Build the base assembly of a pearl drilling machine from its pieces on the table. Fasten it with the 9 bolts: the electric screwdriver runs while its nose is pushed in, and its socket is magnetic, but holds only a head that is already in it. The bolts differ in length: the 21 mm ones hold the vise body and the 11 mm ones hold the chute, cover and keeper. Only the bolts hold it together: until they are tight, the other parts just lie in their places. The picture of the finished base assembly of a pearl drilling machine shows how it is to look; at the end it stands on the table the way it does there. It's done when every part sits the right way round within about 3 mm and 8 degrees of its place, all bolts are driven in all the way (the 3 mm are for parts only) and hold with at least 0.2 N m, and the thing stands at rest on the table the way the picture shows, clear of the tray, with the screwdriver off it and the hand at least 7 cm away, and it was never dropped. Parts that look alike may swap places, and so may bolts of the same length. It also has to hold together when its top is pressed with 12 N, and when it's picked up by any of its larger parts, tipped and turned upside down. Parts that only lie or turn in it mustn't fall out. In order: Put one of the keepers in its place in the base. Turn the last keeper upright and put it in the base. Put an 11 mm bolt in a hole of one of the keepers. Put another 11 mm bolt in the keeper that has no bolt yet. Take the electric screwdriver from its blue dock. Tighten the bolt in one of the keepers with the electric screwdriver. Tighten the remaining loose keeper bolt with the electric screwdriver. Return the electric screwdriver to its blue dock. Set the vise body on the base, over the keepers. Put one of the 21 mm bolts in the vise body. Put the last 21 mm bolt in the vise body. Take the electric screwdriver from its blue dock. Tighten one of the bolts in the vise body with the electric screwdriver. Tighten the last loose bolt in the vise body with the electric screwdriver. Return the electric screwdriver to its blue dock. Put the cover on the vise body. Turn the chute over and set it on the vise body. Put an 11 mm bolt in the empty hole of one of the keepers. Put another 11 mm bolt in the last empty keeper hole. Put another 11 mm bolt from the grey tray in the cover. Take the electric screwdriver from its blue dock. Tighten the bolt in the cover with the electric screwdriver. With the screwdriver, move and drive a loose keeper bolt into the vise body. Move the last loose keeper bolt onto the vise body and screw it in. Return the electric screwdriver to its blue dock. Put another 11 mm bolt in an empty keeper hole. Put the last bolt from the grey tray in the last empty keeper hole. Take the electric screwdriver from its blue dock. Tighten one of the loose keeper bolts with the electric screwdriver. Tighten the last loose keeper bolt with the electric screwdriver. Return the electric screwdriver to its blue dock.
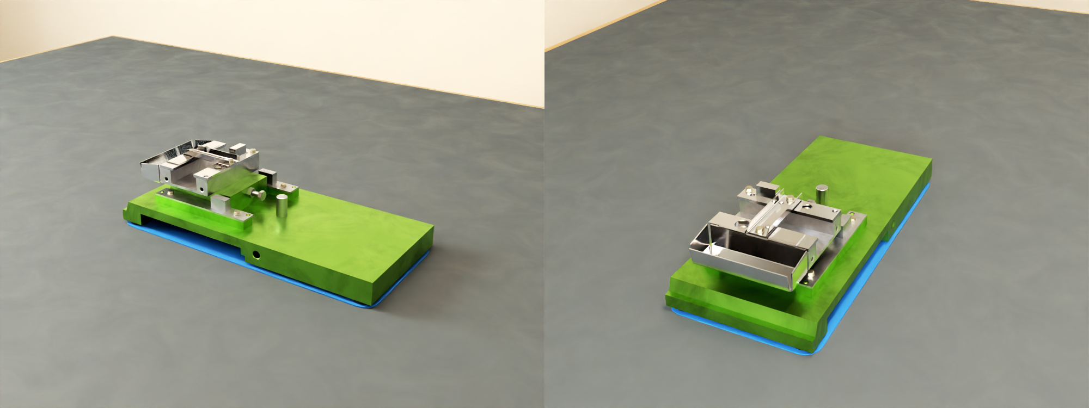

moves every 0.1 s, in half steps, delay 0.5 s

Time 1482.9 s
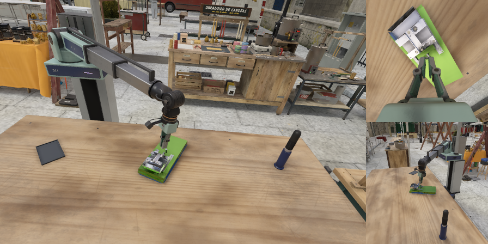C535 R491644409484598490443499582006e479586430

hold
R500506500
hold
hold
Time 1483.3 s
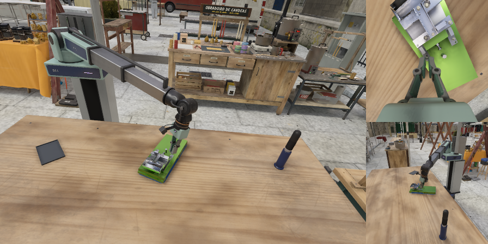C535 R501653409479597485440499580006e493596433

hold
hold
hold
hold
